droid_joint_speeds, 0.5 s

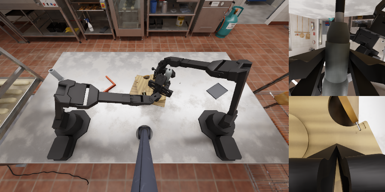R joints 43 29 85 15 50 -43, 419 -79 809, 7 34 -94, 98 -21 0, 0. L joints 82 37 77 -100 46 -66, 297 -141 936, 81 -57 -17, 57 82 -1, 29. Head 0 60. Camera -93 0 1412, 50 0 -87, 0 -100 0

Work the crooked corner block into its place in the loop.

[0.00, 0.00, 0.00, 0.00, 0.00, 0.00, 1.00, 0.00, 0.01, 0.01, -0.01, 0.00, -0.04, 0.71, 0.00, 0.00]
